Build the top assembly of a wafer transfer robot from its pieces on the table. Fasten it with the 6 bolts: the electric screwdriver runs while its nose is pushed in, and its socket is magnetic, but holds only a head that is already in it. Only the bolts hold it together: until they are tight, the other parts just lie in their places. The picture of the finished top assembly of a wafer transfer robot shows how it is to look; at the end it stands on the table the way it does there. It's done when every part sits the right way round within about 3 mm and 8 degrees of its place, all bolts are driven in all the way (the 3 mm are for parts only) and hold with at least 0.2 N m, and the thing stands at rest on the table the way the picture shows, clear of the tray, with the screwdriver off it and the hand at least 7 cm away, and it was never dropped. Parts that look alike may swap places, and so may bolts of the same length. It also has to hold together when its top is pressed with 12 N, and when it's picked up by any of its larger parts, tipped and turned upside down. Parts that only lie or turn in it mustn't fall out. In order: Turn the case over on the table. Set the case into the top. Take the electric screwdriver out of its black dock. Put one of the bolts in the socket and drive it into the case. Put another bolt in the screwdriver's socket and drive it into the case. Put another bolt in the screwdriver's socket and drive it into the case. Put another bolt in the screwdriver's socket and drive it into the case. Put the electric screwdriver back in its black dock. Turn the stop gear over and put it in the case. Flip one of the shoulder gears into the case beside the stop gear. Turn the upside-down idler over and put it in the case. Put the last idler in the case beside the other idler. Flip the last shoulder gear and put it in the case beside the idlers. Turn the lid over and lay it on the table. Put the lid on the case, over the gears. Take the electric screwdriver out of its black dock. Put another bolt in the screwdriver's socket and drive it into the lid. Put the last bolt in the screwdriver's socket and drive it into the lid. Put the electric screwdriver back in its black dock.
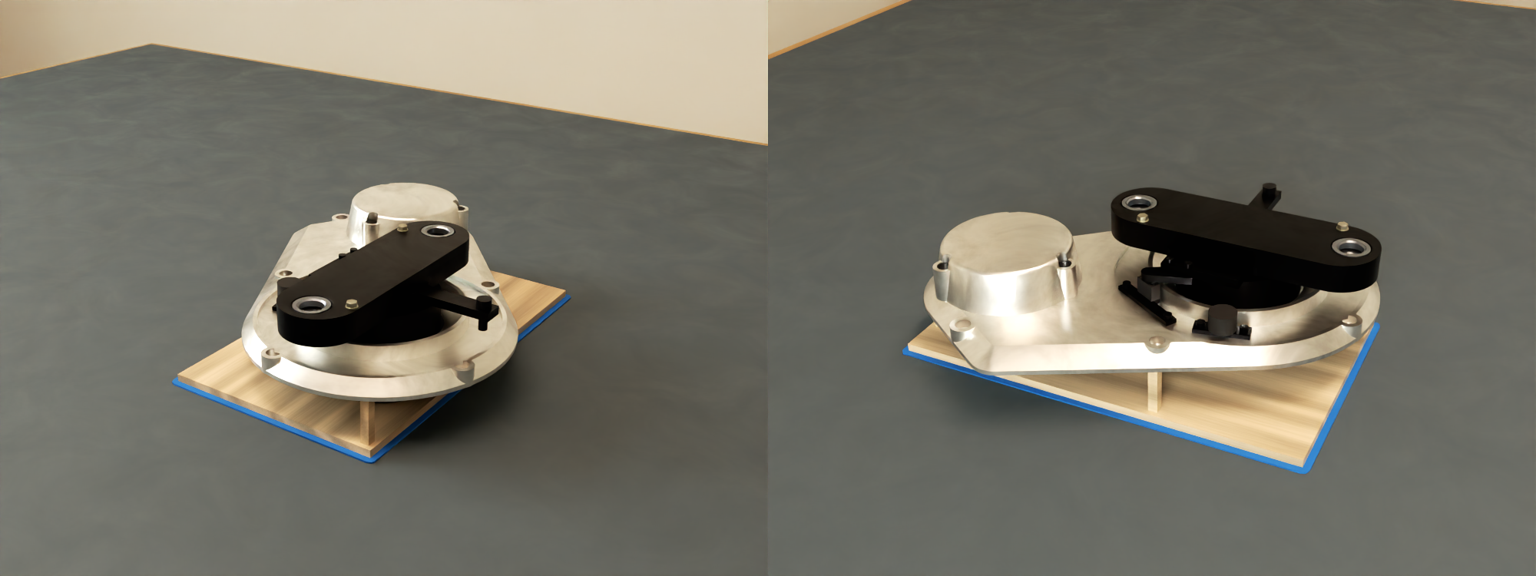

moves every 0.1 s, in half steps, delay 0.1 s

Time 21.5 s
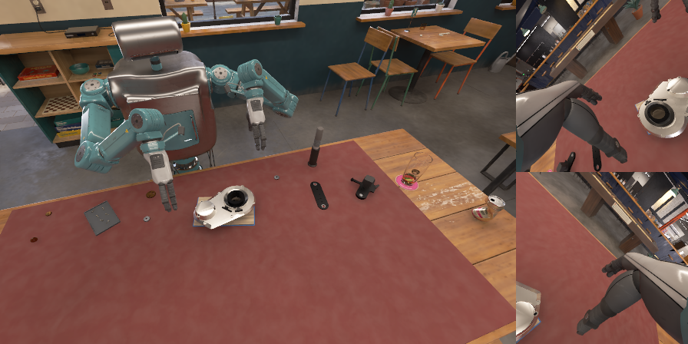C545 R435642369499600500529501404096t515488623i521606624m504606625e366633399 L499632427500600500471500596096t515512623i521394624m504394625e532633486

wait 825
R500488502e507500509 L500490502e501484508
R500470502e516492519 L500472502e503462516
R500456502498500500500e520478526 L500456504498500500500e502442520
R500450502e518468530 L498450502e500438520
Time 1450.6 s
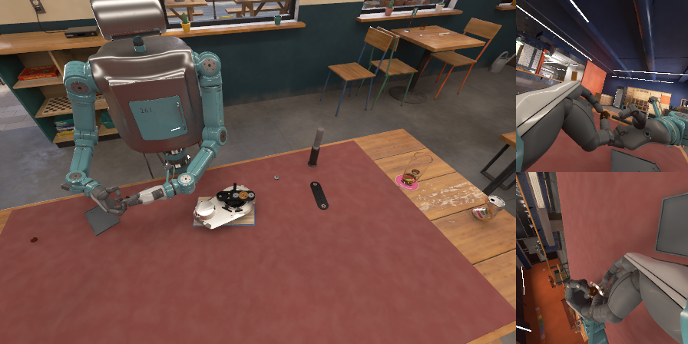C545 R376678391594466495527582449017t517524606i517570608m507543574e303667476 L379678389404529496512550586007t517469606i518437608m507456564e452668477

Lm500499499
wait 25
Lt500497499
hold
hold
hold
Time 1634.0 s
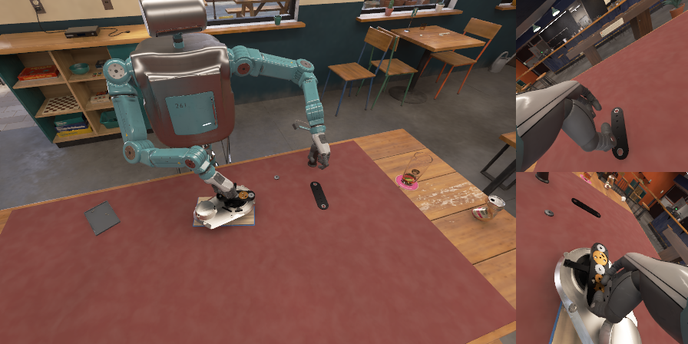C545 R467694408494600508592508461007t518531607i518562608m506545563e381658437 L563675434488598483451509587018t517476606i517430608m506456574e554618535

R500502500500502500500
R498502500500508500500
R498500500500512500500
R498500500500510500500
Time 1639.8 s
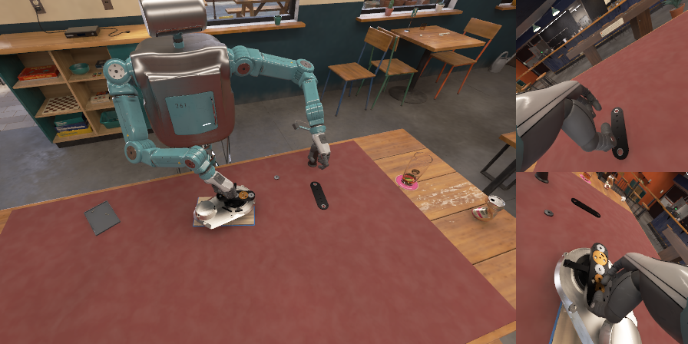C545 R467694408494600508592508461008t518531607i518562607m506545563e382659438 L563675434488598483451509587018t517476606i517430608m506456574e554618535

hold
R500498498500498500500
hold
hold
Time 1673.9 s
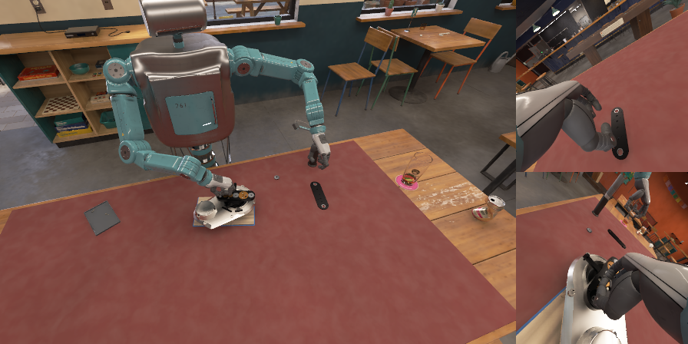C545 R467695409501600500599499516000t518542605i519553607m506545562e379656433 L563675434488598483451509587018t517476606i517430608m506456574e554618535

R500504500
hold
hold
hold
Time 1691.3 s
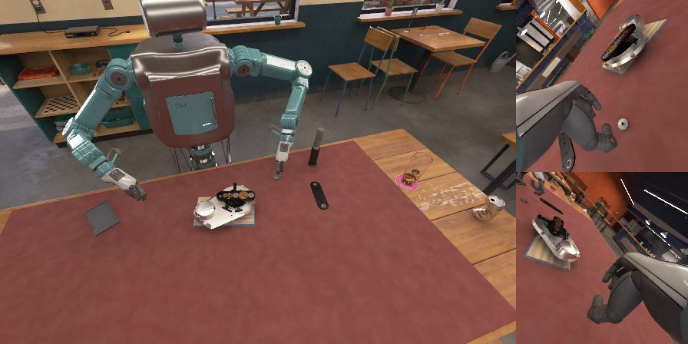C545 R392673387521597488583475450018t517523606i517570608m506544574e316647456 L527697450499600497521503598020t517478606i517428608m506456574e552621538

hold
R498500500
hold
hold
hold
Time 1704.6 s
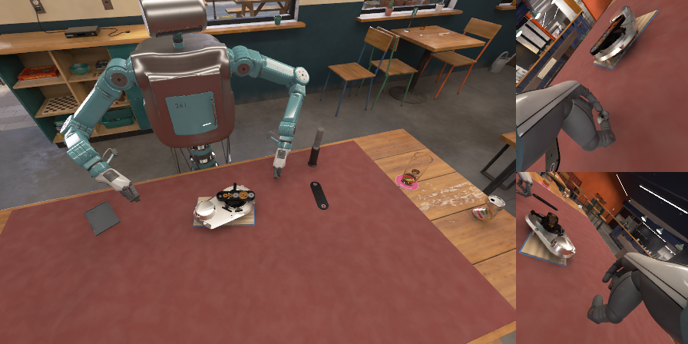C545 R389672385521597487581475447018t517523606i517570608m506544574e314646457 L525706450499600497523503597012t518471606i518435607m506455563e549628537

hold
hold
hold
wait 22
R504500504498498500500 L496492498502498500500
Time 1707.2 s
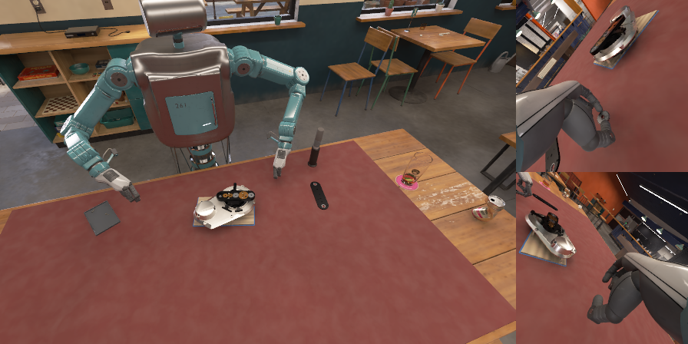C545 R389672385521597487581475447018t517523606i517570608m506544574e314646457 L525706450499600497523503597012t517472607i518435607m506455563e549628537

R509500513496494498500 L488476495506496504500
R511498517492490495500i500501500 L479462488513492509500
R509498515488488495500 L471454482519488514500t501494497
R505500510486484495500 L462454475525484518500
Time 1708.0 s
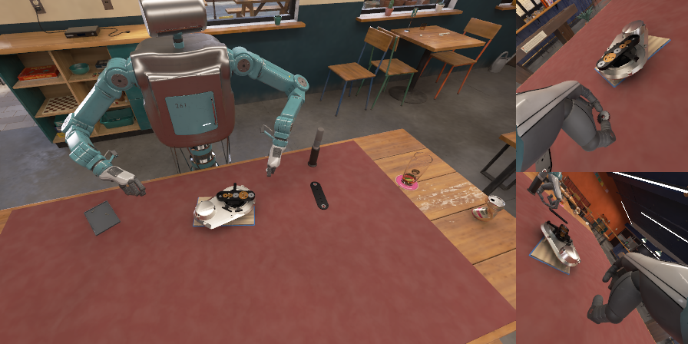C545 R392672389530593478587464466019t517523606i517571608m506544574e312646462 L513693444481596519509482598011t518471606i518435607m506455563e548636527

R507498513483478491500 L441476467528482520500
R507500513483476492500 L441480467528482520500t500494498
R507502511483476492500 L438482469528482520500
R507502511481478492500 L438484469528482520500
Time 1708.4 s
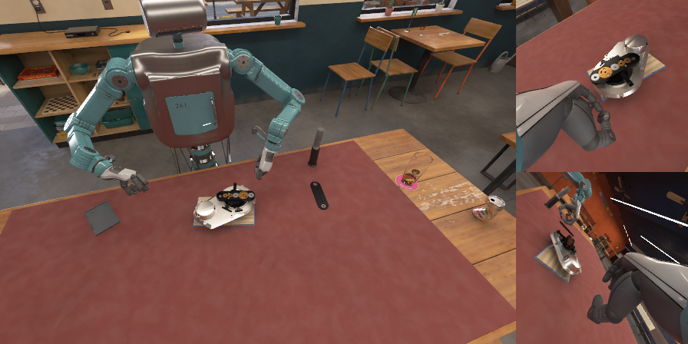C545 R394671392540587471588455487019t517523606i517571608m506544574e313648465 L499687438463586535500463593011t518471606i518435607m506455563e543645512

R507502513481478492500 L437486467526482520500
R507502513483478492500t500499501i500501500 L437486467526482520500
R507502509483478492500 L437486467528482520500
R509500509481476492500 L437488467528482520500
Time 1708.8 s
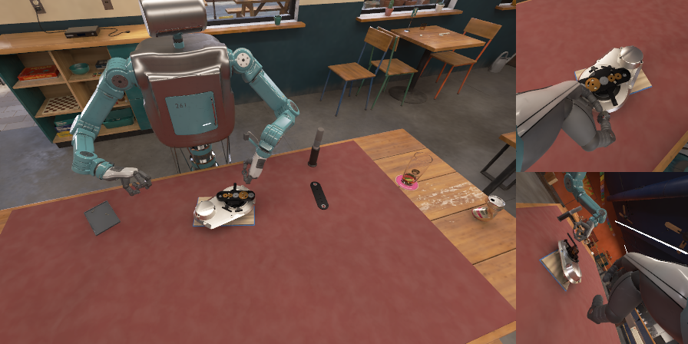C545 R396671394550580467586449508019t517523606i517571608m506544574e316652466 L485684431445571545496444583011t518471607i518435607m506455563e535651497

R509502509481476492500 L437490467526480520500
R507502511483478492500t500499500 L436490469526480520500
R507502511483478492500 L436490470526482520500
R507502509483478492500 L436492470526482520500
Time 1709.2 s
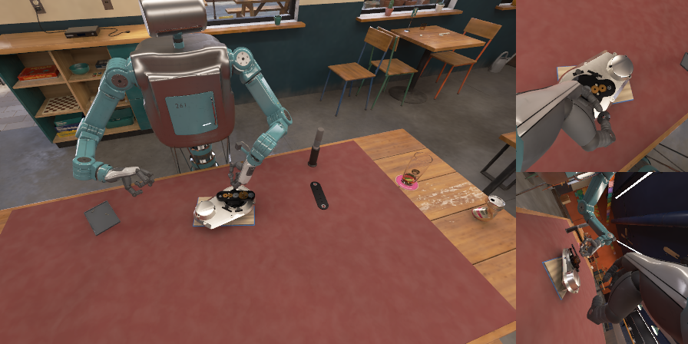C545 R398671396561572466579447529020t517523607i517571608m506544574e320655466 L471680424429551549495428569011t518471607i518435607m506455563e526654486

R509502507483478492500 L436496472526480520500
R510502505483478492500 L436496472528480520500
R509502507481476492500 L436496470528482522500
R509504507481476492500 L434496468526482522500
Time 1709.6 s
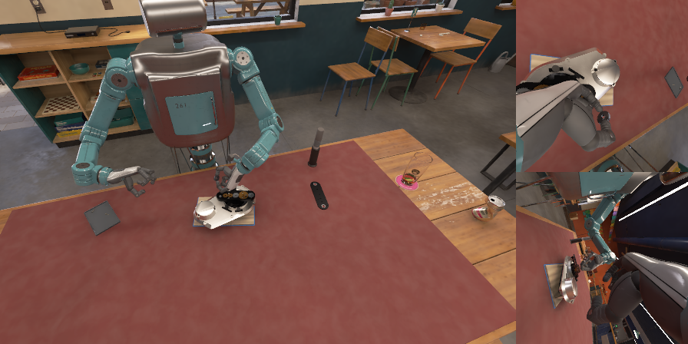C545 R400671398570563468570447548021t517522607i517571608m506544574e323657463 L457678418416529547499414552011t518471607i518435607m506455563e516656479

R510504505483478492500 L432496470526480520500e462500473
R512504503483478492500 L432496472526480520500
R512504503483478492500 L434498474526482520500
R510504503483478492500 L432500474528482520500e455502482
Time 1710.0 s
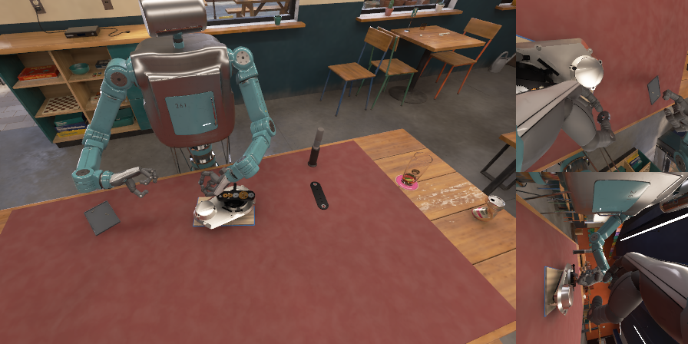C545 R403672399579555472557451566021t517522607i517572608m506544574e328659459 L442676412408506538508406534011t518471607i518435607m506455563e506656473

R510504505483478492500 L432500476528480520500
R512504503481478492500 L432500476528480520500
R512504501480478494500 L432500476526482520500
R510506499484480495500 L434502476527482518500e459494486
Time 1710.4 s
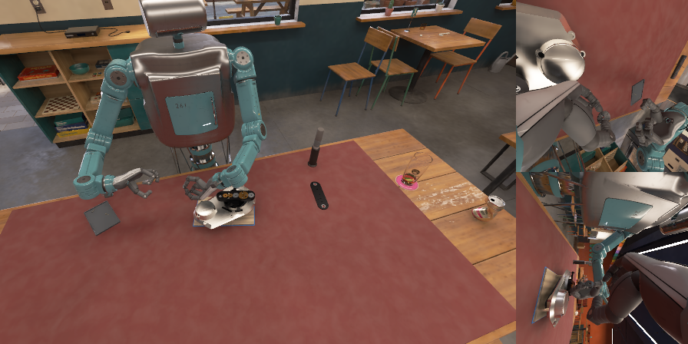C545 R405672400586546479542458580021t517522607i517571608m506544574e332659454 L428676406404485525519403516011t518471607i518435607m506455563e496657469

R508506499486482495500 L437506481525482518500e473492486
R506504499488486495500 L449506484521486516500e483492489
R506502499490490497500 L463504489515490511500
R504502498494494497500 L479504492510492505500e495496494
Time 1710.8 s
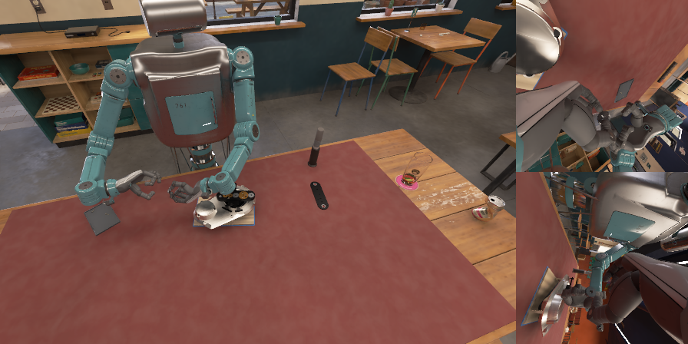C545 R407673400590540486529466589021t517522607i517572608m506544574e336659449 L415676401406469510532405501011t518471607i518435607m506455563e489656466

L490502497
R500500500500498500500
L500500500500500500500
hold
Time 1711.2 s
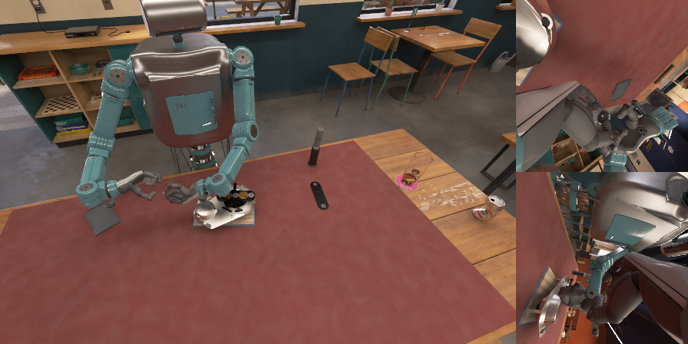C545 R408673400591539488526468591021t517522607i517572608m506544574e337659448 L412676400406466505534406498011t518471607i518435607m506455563e488655466

hold
hold
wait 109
R510504499496510498500
R524512498493520493500
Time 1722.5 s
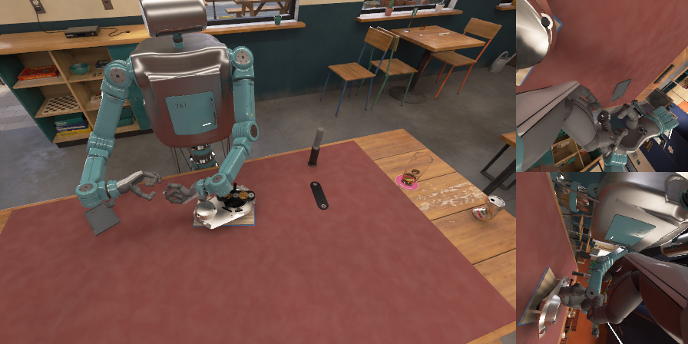C545 R408673400591539487527468591021t517522607i517572608m506544574e337659448 L412676400406466505534406498011t518471607i518435607m506455563e488655466

R530516497491522493500
R529514494492516495500
R519508494
R508504497
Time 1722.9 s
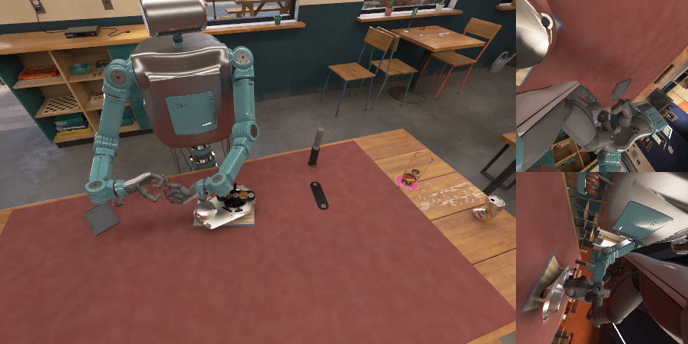C545 R414676399590534473537472589021t517522607i517572608m506544574e338662453 L412676400406466505534406498011t518471607i518435607m506455563e488655466

R502502500
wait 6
Rt500501500
Rt500503499i500497499m500499499
Rm500500497
Rt500503499i500497499
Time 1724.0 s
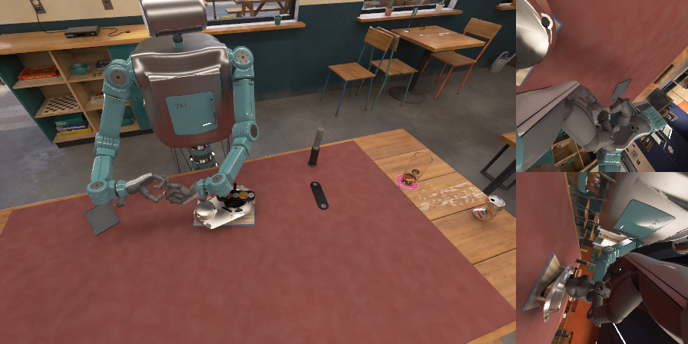C545 R414676398590534473537472589018t517523606i517570607m507544573e339663453 L412676400406466505534406498011t518471607i518435607m506455563e488655466

Rm500500497
Rt500502500i500498500m500500497
Rm500500497
Rt500502500i500498500m500500497
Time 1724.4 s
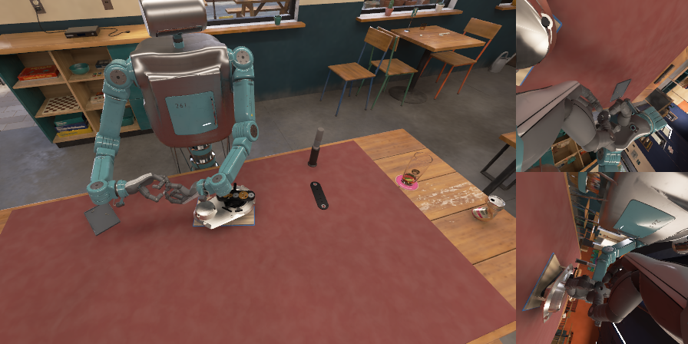C545 R414676398590534473537472589014t517526606i517568607m507544569e339663453 L412676400406466505534406498011t518471607i518435607m506455563e488655466

hold
Rt501502500i500498500
Rm500500499
Ri500498500
Rt500502500
Ri500498499
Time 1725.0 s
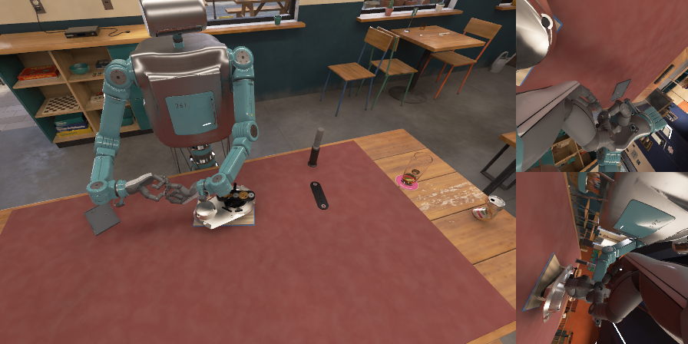C545 R414676398590534473537472589011t517529606i517566607m507544567e339663453 L412676400406466505534406498011t518471607i518435607m506455563e488655466

Ri500497499
Rt500502499
hold
hold
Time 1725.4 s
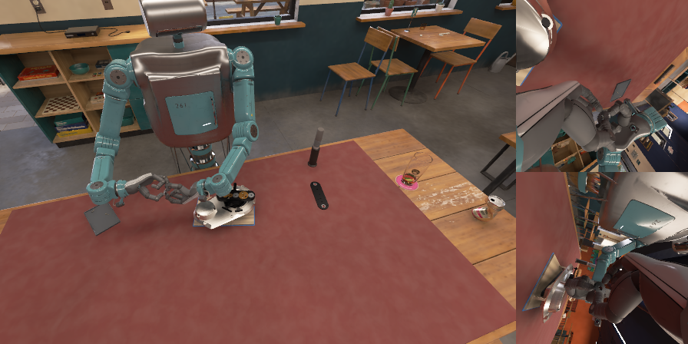C545 R414676398590534473537472589011t517529606i518565607m507544567e339663454 L412676400406466505534406498011t518471607i518435607m506455563e488655466

hold
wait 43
Rt501502500
hold
hold
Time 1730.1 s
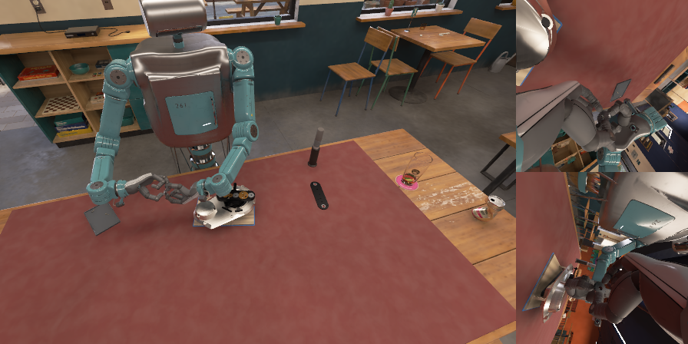C545 R414676398590534473537472589011t517529606i518565607m507544567e339663454 L412676400406466505534406498011t518471607i518435607m506455563e488655466

hold
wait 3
Ri500498500
Rt500502499
hold
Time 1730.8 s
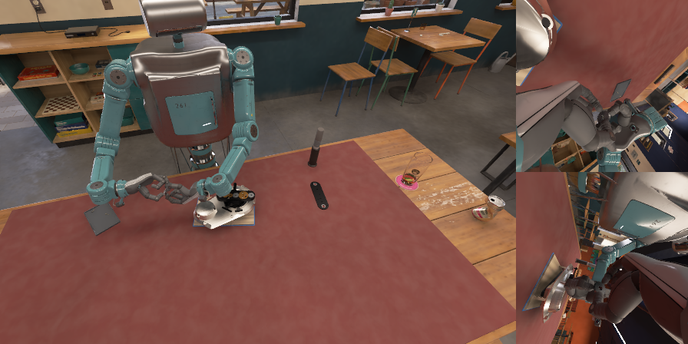C545 R414676398590534473537472589010t517529606i517565607m507544567e339663454 L412676400406466505534406498011t518471607i518435607m506455563e488655466

hold
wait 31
Ri501497499
hold
hold
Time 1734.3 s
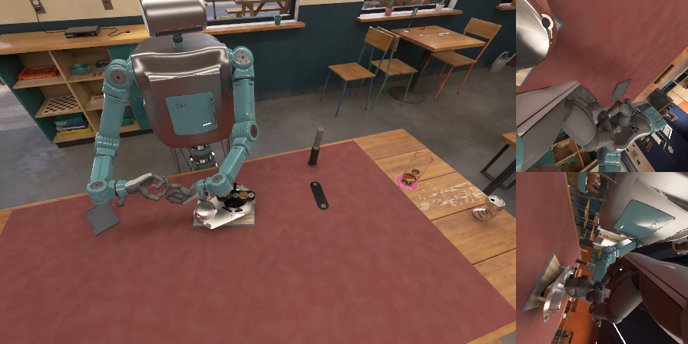C545 R414676398590534473537472589010t517529606i518565608m507544567e339663454 L412676400406466505534406498011t518471607i518435607m506455563e488655466

Ri500497499
hold
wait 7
Lt499494498
hold
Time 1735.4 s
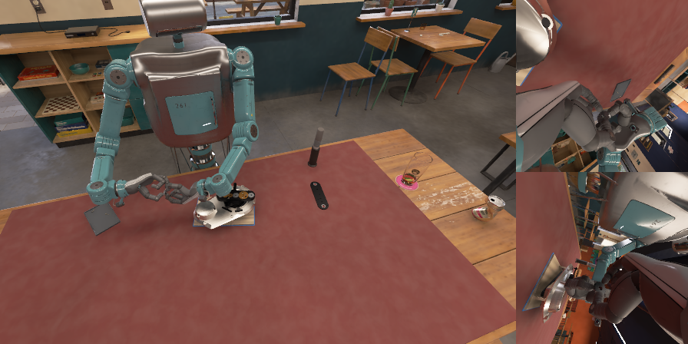C545 R414676398590534473537472589010t517529606i517565607m507544567e339663454 L412676400406466505534406498011t518471607i518435607m506455563e488655466

hold
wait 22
Rt501501500
Rt501502499i501496498
hold
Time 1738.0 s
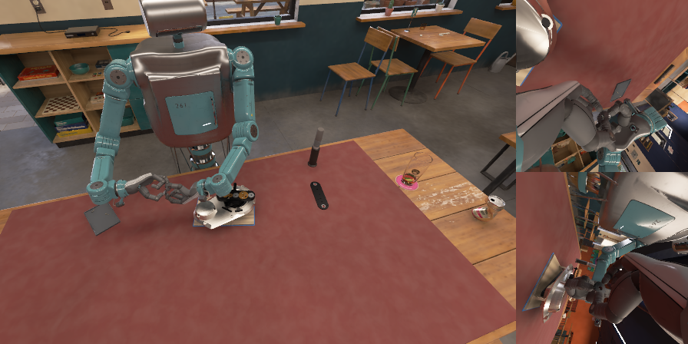C545 R414676398590534473537472589010t517529606i517565607m507544567e339663454 L412676400406466505534406498011t517471607i518435607m506455563e488655466

Rt501502500
Rt501503499 Lt500494497
Rt501504499i501495498m500500499
Rt501505499m500501498
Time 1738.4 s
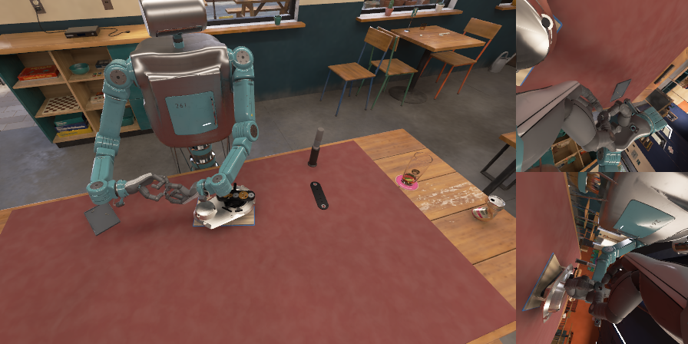C545 R414676398590534473537472589011t518529606i518565607m507544567e339663454 L412676400406466505534406498011t517471607i518435607m506455563e488655466

Ri501494498
Rm500501498
Rm500500498
hold
Rm500500499
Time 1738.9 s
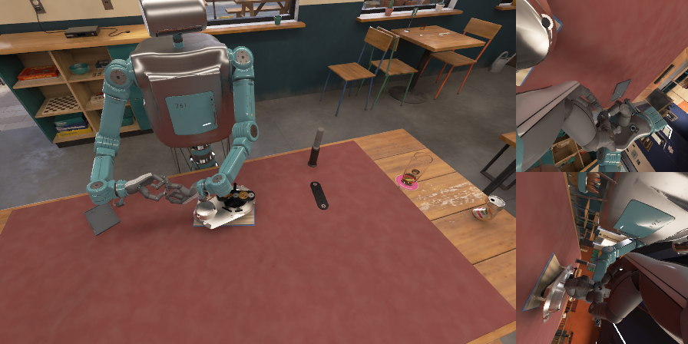C545 R414676398590534473537472589011t518529607i518565607m507545564e339663454 L412676400406466505534406498011t518471606i518435607m506455563e488655466

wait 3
Rt500505498 Lt500496498i500504498
Lt500499500i500501500
Lt500501500i500499500
Lt500502500i500499500
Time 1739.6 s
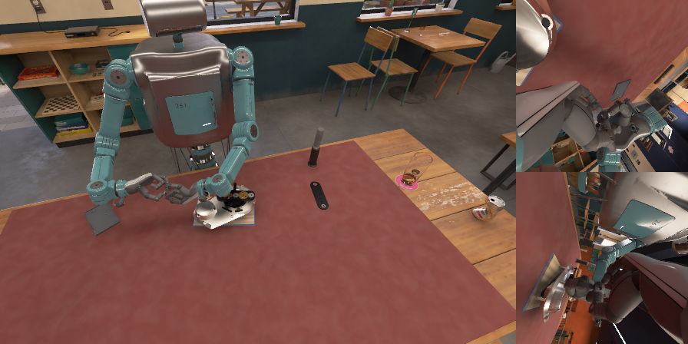C545 R414676398590534473537472589011t518529607i518565607m507545563e339663454 L412676399406466505534406498011t518471606i518434608m506455563e488655466

Rt501505498 Lt500503501i500498500
Lt500503500i500497500
hold
Ri500495498
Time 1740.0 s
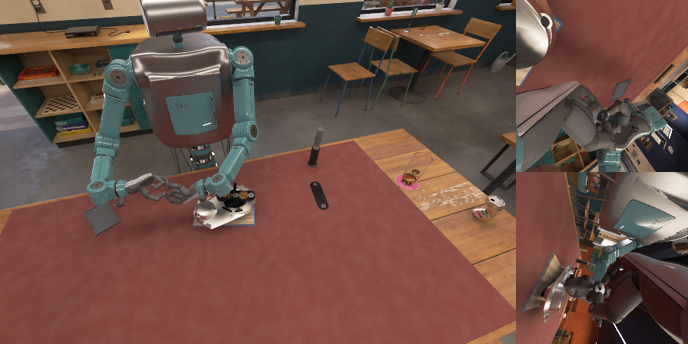C545 R414676398590534473537472588011t518529607i518565607m507545563e339663453 L412676400406466505534406498015t518474607i518432608m506455563e488655466

Lt499503500i499498500m500501505
Rt500505498 Lt499504500i499497500m500502507
Lm500502508
Lm500500506
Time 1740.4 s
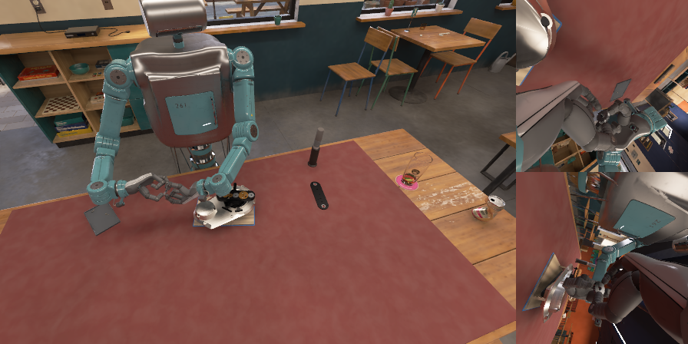C545 R414676398590534473537472589011t518529607i518565607m507545563e339663453 L412676400406466505534406498019t517477606i517429608m506457568e488655466

L502500500m500499505
L508502499
L518506498e514496497
L528510496
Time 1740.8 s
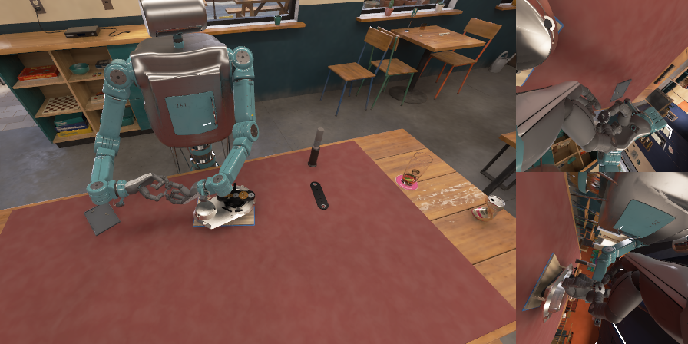C545 R414676398590534473537472589011t518529607i518565607m507545563e339663453 L413676399406466505534406498021t517478606i517428608m506456574e488655466

L532512497
L520506500
hold
L500500500
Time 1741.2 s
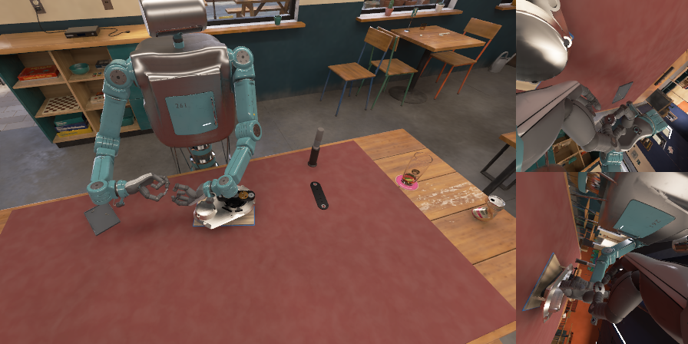C545 R414676398590534473537472589011t518529607i518565607m507545563e339663453 L418678399406466505534406498021t517478606i517428608m506456574e491654465

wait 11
Ri501496499
hold
hold
hold
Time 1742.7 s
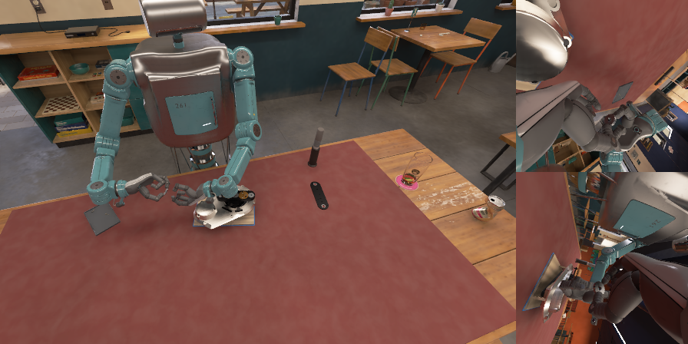C545 R414676398590534473537472589011t518529607i518565608m507545563e339663453 L418678399406466505534406498021t517478606i517428608m506456574e491654465

Rt500504498
hold
hold
hold
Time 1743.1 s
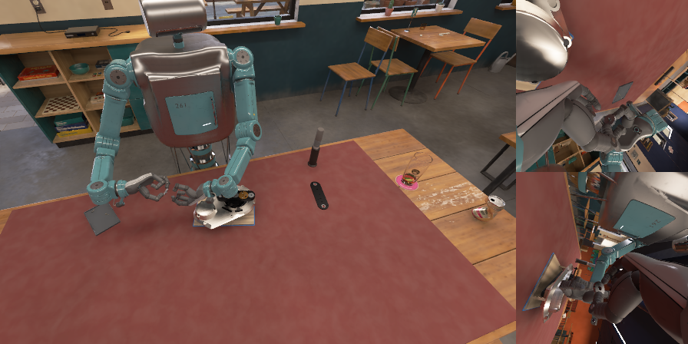C545 R414676398590534473537472589011t518529606i518565608m507545563e339663453 L418678399406466505534406498021t517478606i517428608m506456574e491654465

hold
hold
hold
hold
hold
hold
hold
hold
Rm500500501
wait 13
Rt500503499
hold
hold
hold
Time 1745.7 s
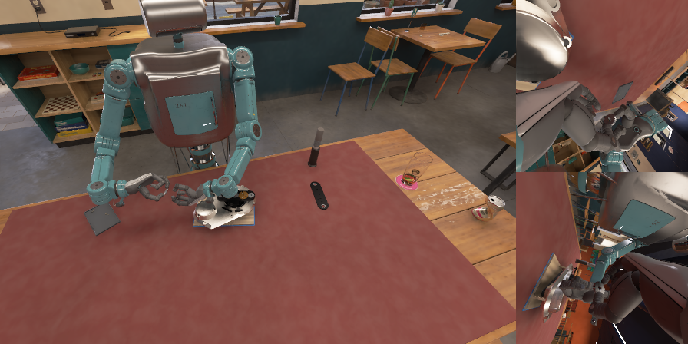C545 R414676398590534473537472589011t518529607i518565608m507545564e339663453 L418678399406466505534406498021t517478606i517428608m506456574e491654465

Ri500497498
hold
hold
Rt500504498
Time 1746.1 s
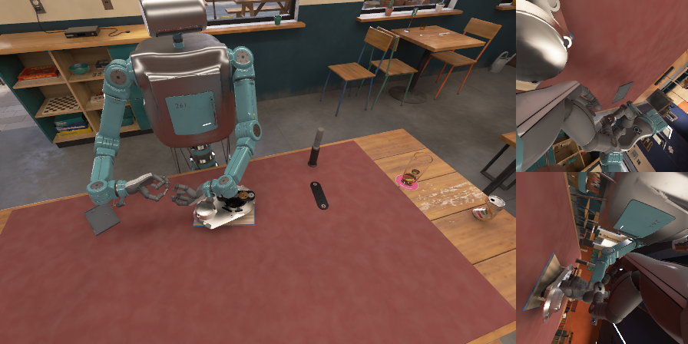C545 R414676398590534473537472589011t518529607i518565607m507545564e339663453 L418678399406466505534406498021t517478606i517428608m506456574e491654465

Ri501496498
Rt500505498i501495498m500500499
hold
hold
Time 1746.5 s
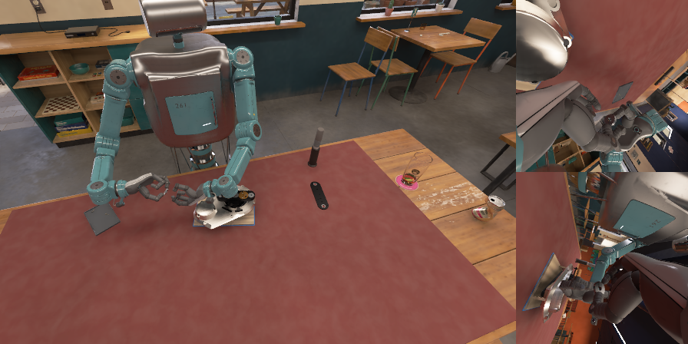C545 R414676398590534473537472589011t517529606i518565607m507545563e339663453 L418678399406466505534406498021t517478606i517428608m506456574e491654465

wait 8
Rt501506498 L502500500
R496496504502500504500i501494498 L512488499e516494497
R493492507503502508500 L526472496496502498500
R499490510505502514500 L549460496490504495500
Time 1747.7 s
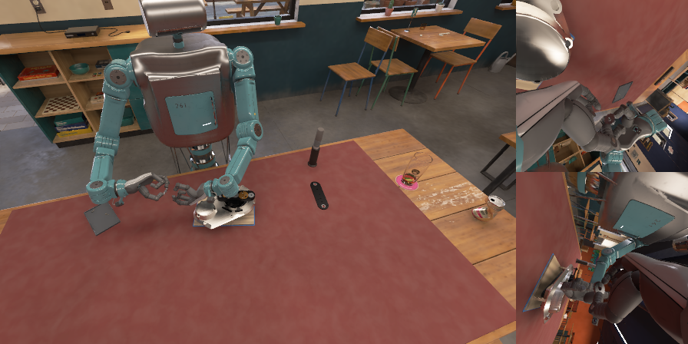C545 R414676399589536473538472588011t518529607i518565608m507545563e339663454 L419676399406466505534406499021t517478606i517428608m506456574e493654465

R509492507506502521500 L570456498487508493500
R522494506508500527500 L588458501485508491500
R528496504507502531500 L598466508483508491500
R530498503509502531500 L603474515483510491500
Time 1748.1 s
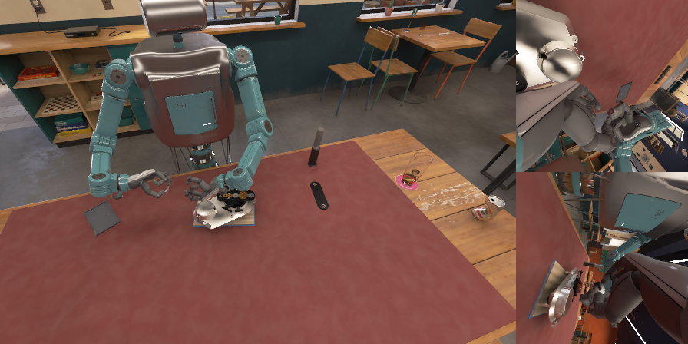C545 R416675401582552474543474587011t518529607i518565608m507545563e336661452 L435668399405473513528404507021t517478606i517428608m506456574e504651466

R530498501509502531500 L603482517483510491500
R532498499509502531500 L605488521483510491500
R534498501509502531500 L606492525483510489500
R534500501509502531500 L606494525481510488500
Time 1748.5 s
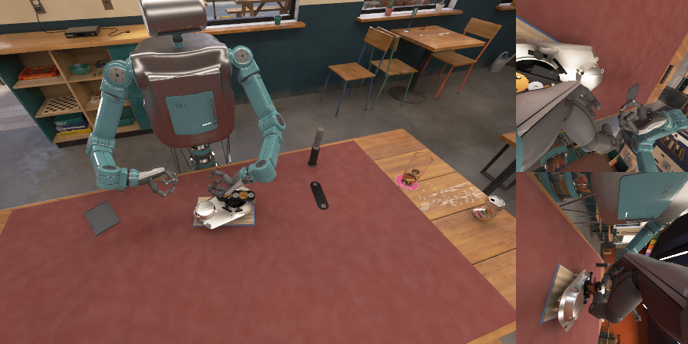C545 R422676401567571477550480584011t518529607i518564608m507545563e338658445 L457665404404483522521404517021t517478606i517428608m506456574e517648470

R532500501509502531500 L604498525481510490500
R532500499509502531500 L604502527483510491500
R532502497509502531500 L604504527483510489500e548474522
R532502497509502531500 L602506527483510489500
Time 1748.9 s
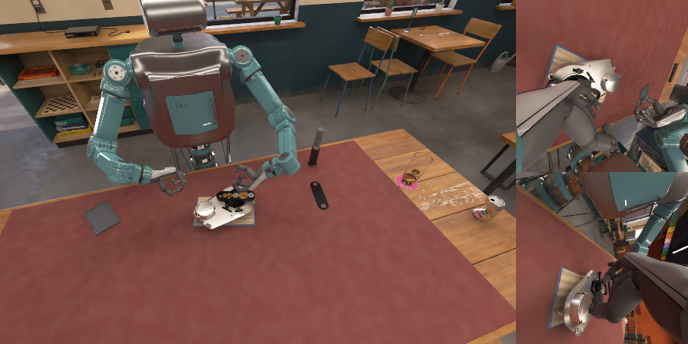C545 R428676401549585482555486582011t518529607i518564608m507545563e345655437 L479665410405494530515405529021t517478606i517428608m506456574e528644475

R532500499509502531500 L600510529483510491500
R534500499509502531500 L600512531483510491500
R534500499509502531500t500507497 L600516533483510489500
R530500499510502529500 L592518530483508489500
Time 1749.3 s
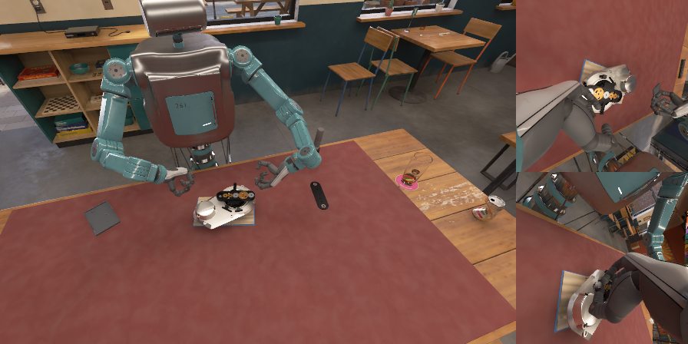C545 R435677401527595487559494581011t518529607i518564608m507545563e356651428 L501668416407506536510409540021t517478606i517428608m506456574e536639480

R526502498508500525500 L582518527485508491500
R520502498506500519500 L562516523489506493500
R516500499503500514500 L545514516491504493500
R508500501501502508500 L523510508
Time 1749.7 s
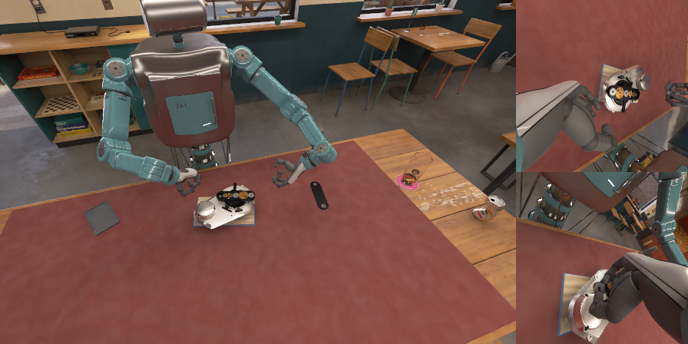C545 R439678400511599493560499580011t517529607i518565608m507545563e366646423 L517672422409516539506413549021t517478606i517428608m506456574e540636484

L510504503498502498500
R500500500
hold
hold
hold
